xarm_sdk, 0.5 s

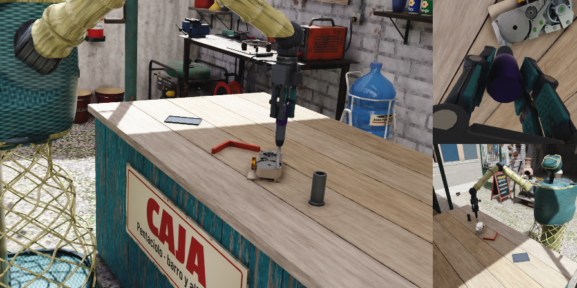R 757 -485 227, 0 0 -100, 89 46 0, 35. Base. Camera -15 -1999 643, 33 89 -30, 94 -33 6
arm.set_servo_cartesian([757.0, -485.2, 226.6, 180.0, 0.3, 117.5])
arm.set_gripper_position(264)
base.move(0.0, 0.0, 0.0)

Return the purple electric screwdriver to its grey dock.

arm.set_servo_cartesian([757.2, -485.8, 223.0, 179.9, 0.1, 117.5])
arm.set_gripper_position(189)
